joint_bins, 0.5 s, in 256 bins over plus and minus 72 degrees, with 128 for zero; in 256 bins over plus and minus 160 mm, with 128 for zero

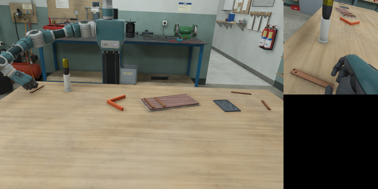R joints 71 62 -88 50 130 -97 -86, 448 -427 27, -42 9 -91, 21 98 0, 13, tips 17 27 106, 17 67 107, 6 43 74, -10 40 66, -22 39 59. Torso joints 611. Base. Camera 1689 218 527, -92 3 -38, 1 100 4

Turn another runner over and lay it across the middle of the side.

125 125 128 124 128 129 124 34 128 128 128 128 128 128 128 128 128 128 128 128 128 128 128 128 128 128 128
